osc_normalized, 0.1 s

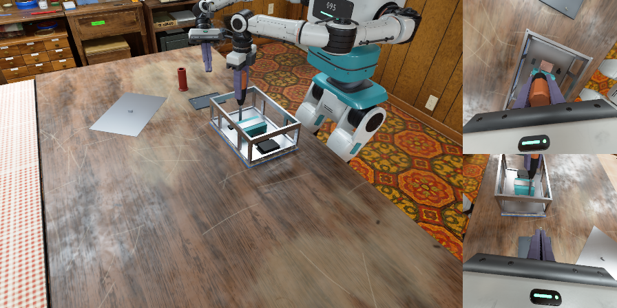R 548 -235 920, 19 65 -74, 98 -17 11, 2. L 534 28 932, 0 0 -100, -85 -53 0, 34. Base. Camera 1041 936 1522, -35 -68 -65, -89 46 0

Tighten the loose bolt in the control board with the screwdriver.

[0.000, 0.000, 0.000, 0.000, 0.000, 0.000, 0.99, -0.001, 0.004, -0.010, 0.000, 0.000, 0.000, 0.63, 0.000, 0.000, 0.000]
